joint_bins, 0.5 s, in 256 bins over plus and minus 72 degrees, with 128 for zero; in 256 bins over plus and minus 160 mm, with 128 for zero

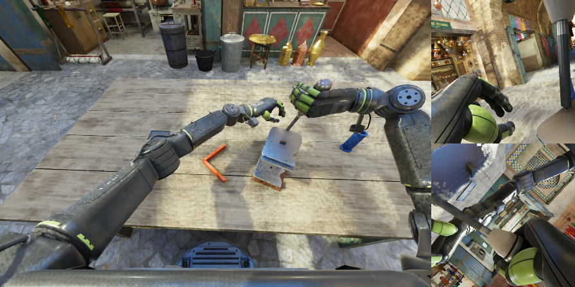R joints 31 53 -6 100 123 -69 -147, 511 -241 297, 82 56 -7, -56 81 -18, 0, tips 15 42 123, 21 49 124, 5 43 122, -12 47 122, -27 48 108. L joints 65 -9 -68 41 133 -23 -60, 588 -262 146, 6 -75 -66, -51 55 -66, 13, tips 15 -33 125, 24 -60 126, 6 -61 125, -10 -41 66, -21 -39 59. Torso joints 357. Base. Head 0 50. Camera 99 -3 561, 64 0 -77, 0 -100 0

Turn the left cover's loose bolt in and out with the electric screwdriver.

128 128 128 128 128 128 128 0 128 128 128 128 128 128 128 128 128 128 128 128 128 128 128 128 128 128 128 128 128 128 33 128 128 128 128 128 128 128 128 128 128 128 128 128 128 128 128 128 128 128 128 128
